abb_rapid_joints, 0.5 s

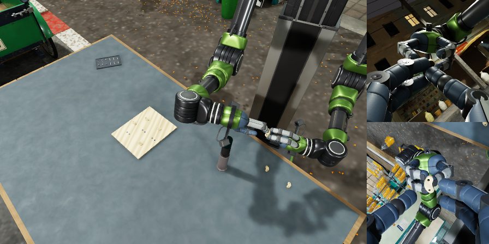R joints 2 32 76 92 -101 137, 572 -31 366, -43 70 -57, -27 -70 -66, 26, tips 0 -22 146, 12 21 147, -12 21 147. L joints -1 1 86 92 -80 -64, 544 10 332, 43 -70 57, -27 -71 -65, 0, tips 0 6 145, 12 -7 147, -12 -6 147. Torso joints 699. Base. Camera 1097 -28 992, -56 -28 -78, -44 90 0
T_ROB_R: MoveAbsJ [1.6,31.6,76.1,92.4,-100.7,137.1], vmax, fine, tool0;
T_ROB_R: g_MoveTo 25.6;
T_ROB_R: Set_thumb [0.0,-21.7,145.6];
T_ROB_R: Set_index [11.5,21.0,146.8];
T_ROB_R: Set_middle [-11.5,21.0,146.9];
T_ROB_L: MoveAbsJ [-0.8,0.9,86.2,91.7,-80.1,-63.7], vmax, fine, tool0;
T_ROB_L: g_MoveTo 0.0;
T_ROB_L: Set_thumb [0.0,6.1,145.3];
T_ROB_L: Set_index [11.5,-6.6,146.5];
T_ROB_L: Set_middle [-11.5,-6.2,146.6];
Set_torso [698.5];
Set_base [0.0,0.0,0.0];

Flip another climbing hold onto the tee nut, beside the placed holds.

T_ROB_R: MoveAbsJ [0.3,29.5,77.6,92.2,-99.8,136.1], vmax, fine, tool0;
T_ROB_R: g_MoveTo 15.3;
T_ROB_R: Set_thumb [0.0,-14.7,143.5];
T_ROB_R: Set_index [11.5,15.1,144.8];
T_ROB_R: Set_middle [-11.5,15.1,144.9];
T_ROB_L: g_MoveTo 0.1;
T_ROB_L: Set_thumb [0.0,-1.7,141.9];
T_ROB_L: Set_index [11.5,-0.7,143.3];
T_ROB_L: Set_middle [-11.5,0.6,143.5];
Set_base [0.0,0.1,0.0];
